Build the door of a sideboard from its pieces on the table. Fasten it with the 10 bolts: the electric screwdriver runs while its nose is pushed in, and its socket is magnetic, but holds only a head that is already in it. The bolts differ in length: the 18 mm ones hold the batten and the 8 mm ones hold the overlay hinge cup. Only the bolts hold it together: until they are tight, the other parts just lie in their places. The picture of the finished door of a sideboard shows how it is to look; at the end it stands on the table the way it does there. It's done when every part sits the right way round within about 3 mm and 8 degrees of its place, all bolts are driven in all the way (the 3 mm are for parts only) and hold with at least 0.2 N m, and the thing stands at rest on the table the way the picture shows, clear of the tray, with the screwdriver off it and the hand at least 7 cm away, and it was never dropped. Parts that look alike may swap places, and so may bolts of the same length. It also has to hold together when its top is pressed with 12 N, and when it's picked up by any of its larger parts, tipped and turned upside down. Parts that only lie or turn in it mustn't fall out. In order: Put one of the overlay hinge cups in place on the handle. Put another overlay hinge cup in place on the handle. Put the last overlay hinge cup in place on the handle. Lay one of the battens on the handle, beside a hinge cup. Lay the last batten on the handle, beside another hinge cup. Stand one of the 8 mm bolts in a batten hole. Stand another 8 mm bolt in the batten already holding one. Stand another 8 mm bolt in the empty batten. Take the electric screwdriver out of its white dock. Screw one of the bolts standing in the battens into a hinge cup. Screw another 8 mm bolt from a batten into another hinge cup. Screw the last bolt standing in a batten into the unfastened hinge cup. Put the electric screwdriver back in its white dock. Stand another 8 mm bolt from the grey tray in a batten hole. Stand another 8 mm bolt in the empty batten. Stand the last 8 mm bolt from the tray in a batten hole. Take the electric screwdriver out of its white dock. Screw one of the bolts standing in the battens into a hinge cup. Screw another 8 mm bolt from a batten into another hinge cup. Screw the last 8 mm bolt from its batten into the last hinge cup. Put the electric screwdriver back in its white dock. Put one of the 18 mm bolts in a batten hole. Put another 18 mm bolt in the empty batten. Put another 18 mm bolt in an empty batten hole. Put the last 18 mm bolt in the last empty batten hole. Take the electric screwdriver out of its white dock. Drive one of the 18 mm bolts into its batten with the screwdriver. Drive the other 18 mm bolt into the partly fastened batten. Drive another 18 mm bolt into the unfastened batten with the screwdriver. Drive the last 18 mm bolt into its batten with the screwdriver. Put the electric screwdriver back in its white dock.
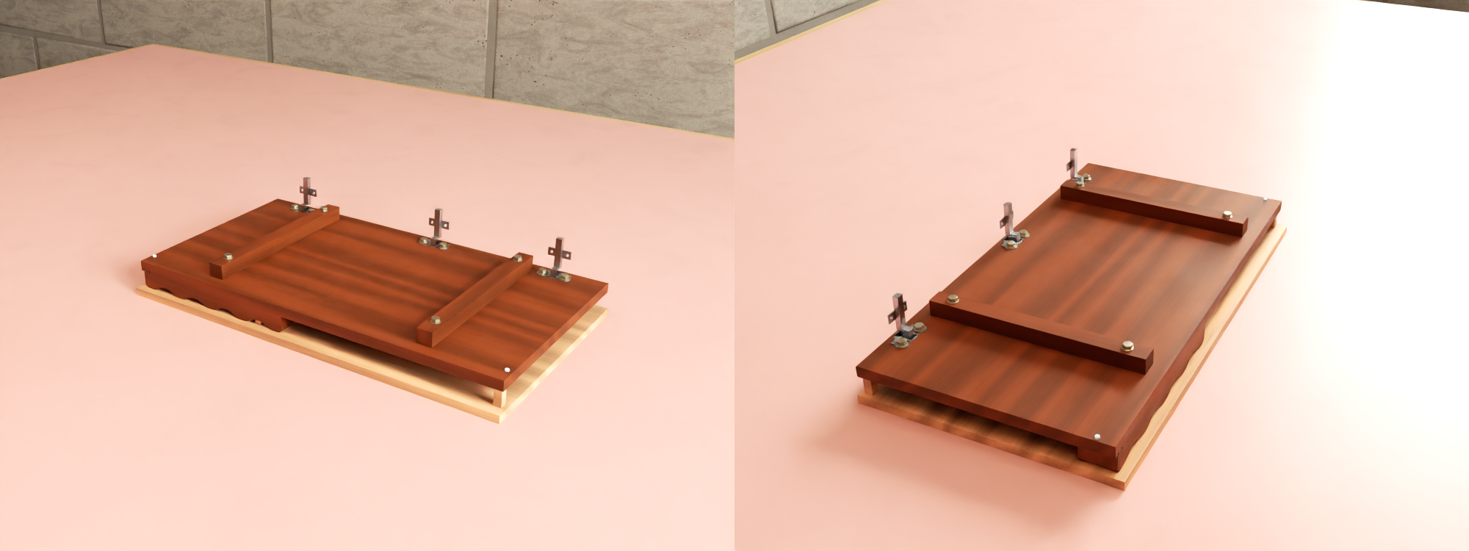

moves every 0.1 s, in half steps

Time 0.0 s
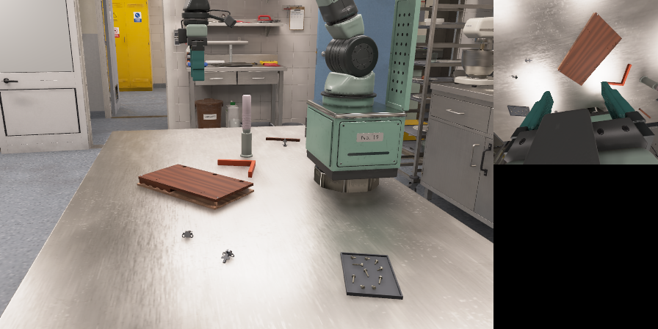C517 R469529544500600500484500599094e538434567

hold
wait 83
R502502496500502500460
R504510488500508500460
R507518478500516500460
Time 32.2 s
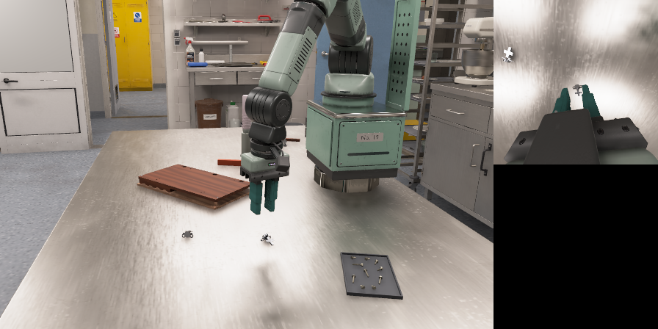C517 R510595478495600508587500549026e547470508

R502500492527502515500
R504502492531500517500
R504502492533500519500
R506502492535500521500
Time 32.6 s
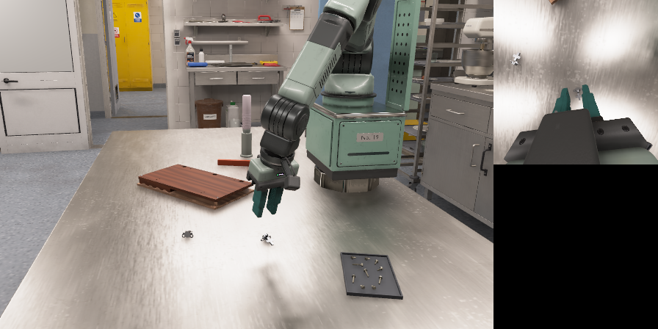C517 R511595476484594530587500549026e560480499

R504502492535500521500
R504504490535500519500
R504506490533500519500
R504510490533500519500
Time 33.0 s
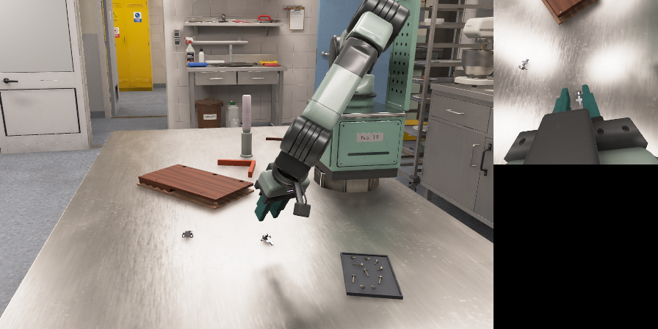C517 R512596474471581552587500549026e569495492

R504514492531500519500
R504518492529500517500
R506524494526500513500
R504532496518500509500
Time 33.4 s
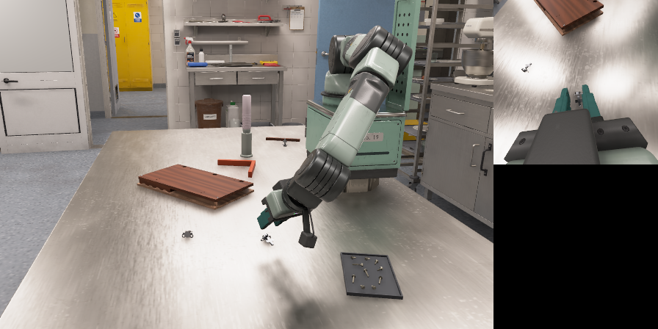C517 R513600473463566566587500548026e571512490

R500530498510500506500
R500524500
R500512500
hold
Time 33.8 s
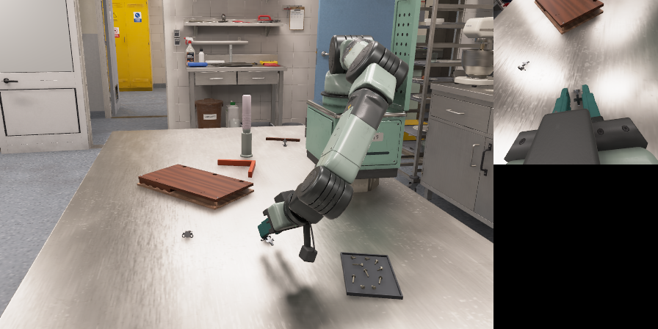C517 R513604472462563568587501549026e570520490

hold
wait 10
R500502500
R500508500500502500500
R500512500
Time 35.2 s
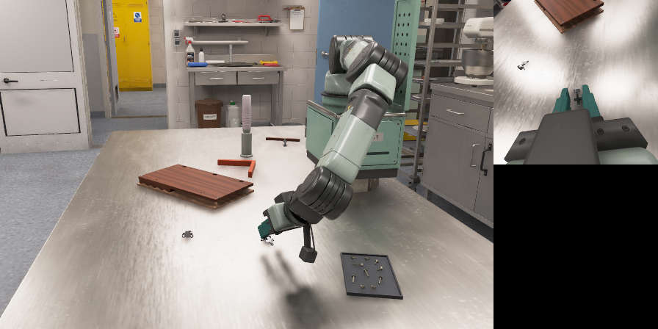C517 R513605472462563568588501548026e570521490

R500514500
R500512498
R500510500
R500506500
